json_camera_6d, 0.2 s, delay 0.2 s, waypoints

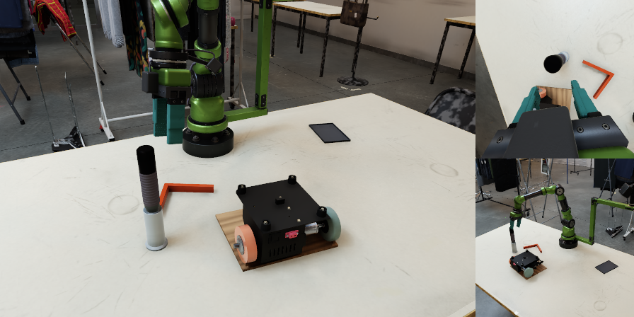R -135 -48 704, -7 96 26, -53 -26 81, 60. Camera 557, 2 -87 -49
{"arm": {"position": [-0.135, -0.048, 0.704], "rotation": [-0.845, 0.083, -0.528, -0.531, -0.256, 0.808], "gripper": 0.060}}

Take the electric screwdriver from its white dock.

{"arm": {"position": [-0.157, -0.043, 0.697], "rotation": [-0.594, 0.063, -0.802, -0.783, -0.270, 0.560], "gripper": 0.060}}
